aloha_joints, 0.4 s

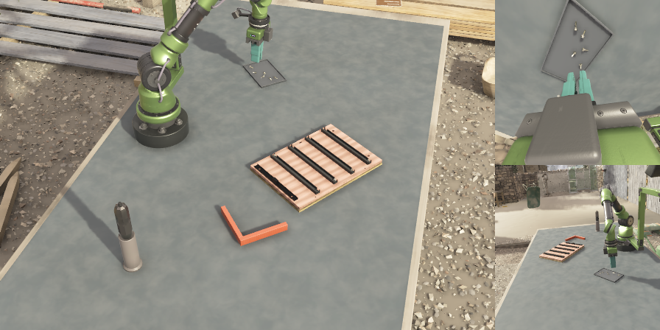R joints -34 38 38 99 -41 63 70, 192 388 65, -7 -1 -100, -10 -99 1, 10. Camera 716 -1380 1203, -23 71 -66, 96 29 -2
[-0.589, 0.662, 0.671, 1.723, -0.713, 1.102, 1.213, 0.11]

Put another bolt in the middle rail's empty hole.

[-0.719, 0.716, 0.583, 1.696, -0.765, 1.026, 1.446, 0.11]
